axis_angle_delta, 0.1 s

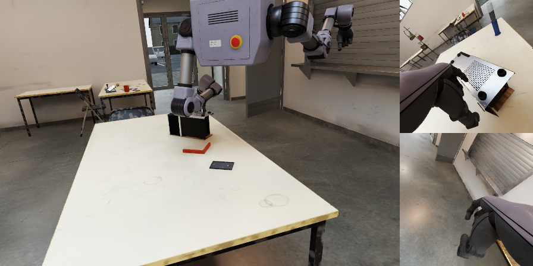R 729 -331 495, 0 1 -100, 100 -1 0, 20, tips 15 22 108, 23 71 109, 5 43 74, -11 40 66, -27 37 59. L 292 382 192, 0 0 -100, -30 -95 0, 56, tips 15 -4 123, 25 -95 125, 5 -56 110, -11 -40 66, -27 -37 59. Base. Camera -1005 -466 591, 79 52 -33, 53 -85 -7

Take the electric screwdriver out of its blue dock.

right position: 0.0 0.0 0.0; gripper: 2.0; thumb: 0.0 0.0 0.0; index: 0.0 0.0 0.0; middle: 0.0 0.0 0.0; ring: 0.0 0.0 0.0; little: 0.0 0.0 0.0
left position: 0.0 0.0 0.0; gripper: 9.6; thumb: 0.0 1.5 0.0; index: 0.1 -0.9 0.0; middle: 0.0 -4.8 1.5; ring: 0.0 0.0 0.0; little: 0.0 0.0 0.0
